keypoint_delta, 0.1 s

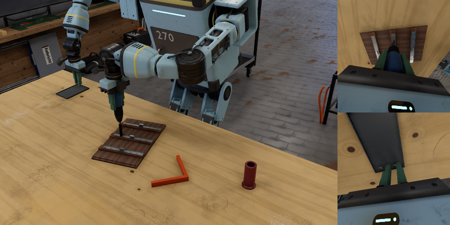R -513 803 1760, 0 100 0, -78 0 62, 16. L -223 670 1239, -1 100 1, 63 0 77, 35. Base. Camera 836, -2 50 87, 100 3 0

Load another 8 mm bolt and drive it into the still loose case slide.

R500500500 L500501500479499473523500527
